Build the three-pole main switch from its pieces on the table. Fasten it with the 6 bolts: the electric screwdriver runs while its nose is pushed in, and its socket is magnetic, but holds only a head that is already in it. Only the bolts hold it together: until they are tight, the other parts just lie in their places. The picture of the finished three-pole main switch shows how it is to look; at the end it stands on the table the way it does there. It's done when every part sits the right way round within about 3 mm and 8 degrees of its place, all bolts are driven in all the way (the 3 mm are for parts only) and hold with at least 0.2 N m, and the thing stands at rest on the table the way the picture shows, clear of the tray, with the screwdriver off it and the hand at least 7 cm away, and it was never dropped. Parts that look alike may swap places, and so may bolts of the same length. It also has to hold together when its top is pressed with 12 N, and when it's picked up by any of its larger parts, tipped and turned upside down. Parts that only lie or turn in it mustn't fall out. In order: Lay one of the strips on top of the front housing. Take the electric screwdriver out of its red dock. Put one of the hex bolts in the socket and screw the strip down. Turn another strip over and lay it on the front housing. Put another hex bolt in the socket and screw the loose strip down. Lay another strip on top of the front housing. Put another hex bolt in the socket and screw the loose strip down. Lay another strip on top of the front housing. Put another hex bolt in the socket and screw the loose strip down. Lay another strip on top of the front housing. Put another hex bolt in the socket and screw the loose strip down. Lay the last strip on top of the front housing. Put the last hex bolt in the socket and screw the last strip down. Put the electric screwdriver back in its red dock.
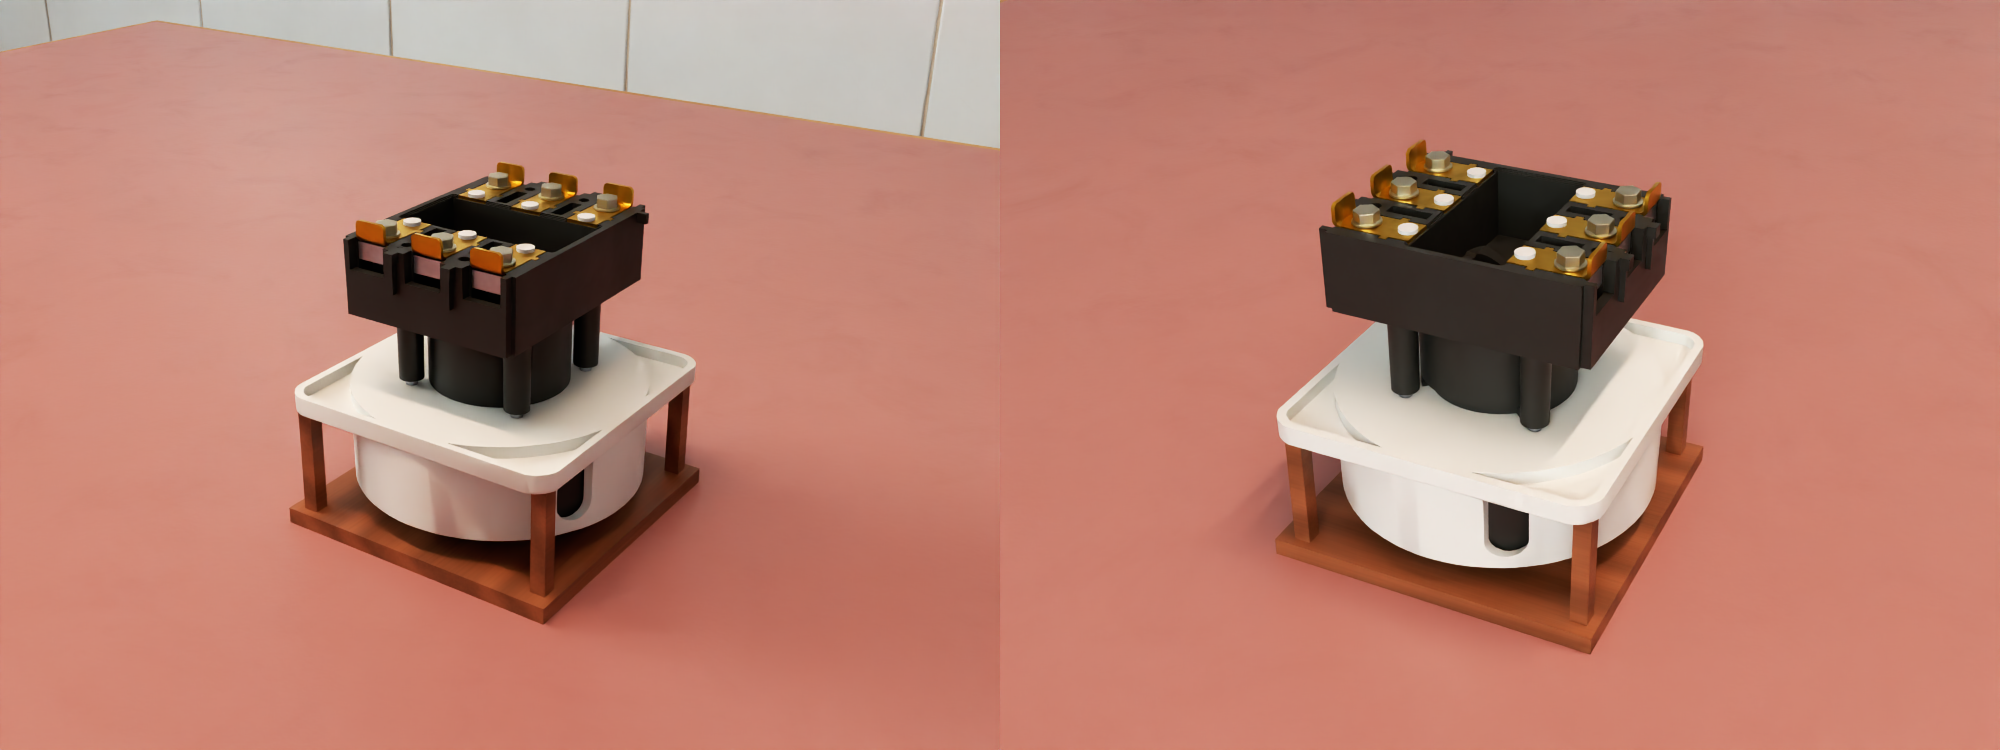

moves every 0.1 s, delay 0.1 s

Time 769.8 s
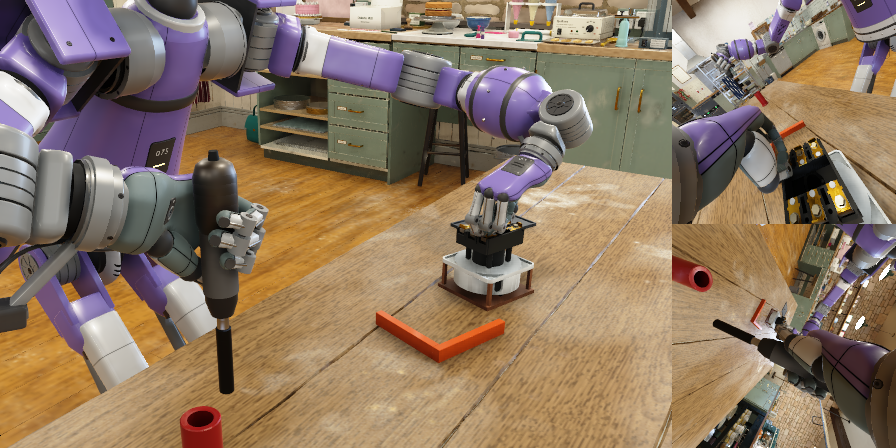C521 R492556373593535490506511599000t564596579i521534579m505530566r489529567e400559401 L559597489482598493575518564000t518459605i520447607m507455563r490456556e540548559

L500501500503499496500
L500501500504498496500
L500501500503498497500
L500501500501500498500
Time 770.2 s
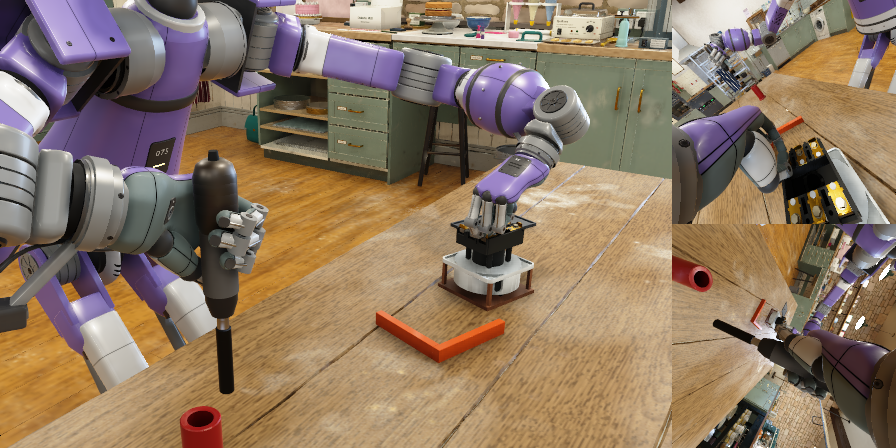C521 R492556373593535490506511599000t564596579i521534579m505530566r489529567e400559401 L559598489487599497575511566000t518459605i520447607m507455563r490456556e540547559

L499500501499503499500
L498500502498506499500
L499500501498505499500
L499500501499502499500
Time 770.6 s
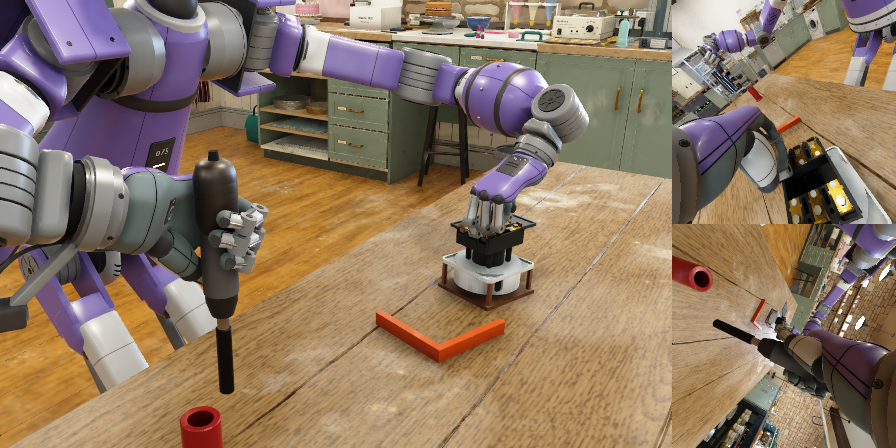C521 R492556373593535490506511599000t564596579i521534579m505530566r489529567e400559401 L559598489489599497578511562000t518459605i520447607m507455563r490456556e540547560

L500500500
L500500500501497500500
L501500500501496501500t501497499
hold
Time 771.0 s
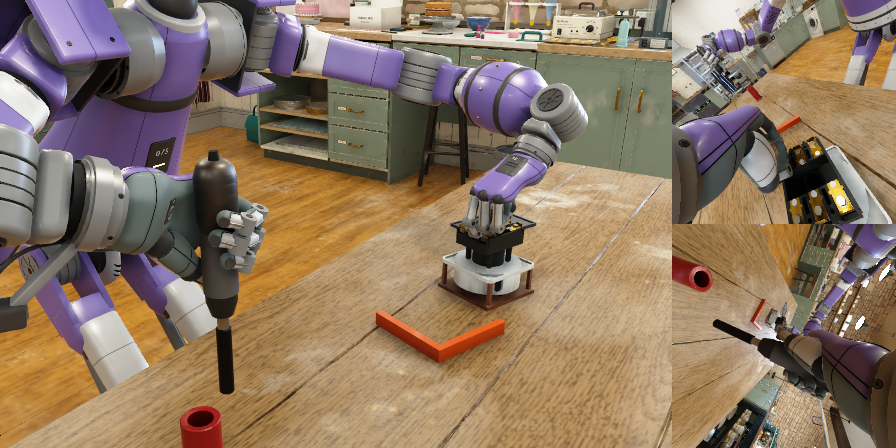C521 R492556373593535490506511599000t564596579i521534579m505530566r489529567e400559401 L559598489490599497577510563000t518459605i520447607m507455563r490456556e540547560

hold
L500500500
Lt500498499i500502499
Lt500500499i500501500
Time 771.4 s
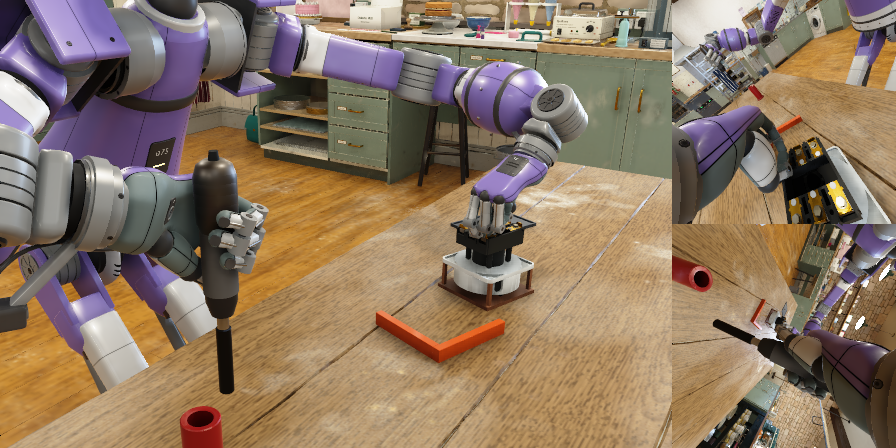C521 R492556373593535490506511599000t564596579i521534579m505530566r489529567e400559401 L559598489489599497576510564000t519459606i520447607m507455563r490456556e540547560

L500499500t500501500i500499500
Lt500502500i500498500
hold
hold
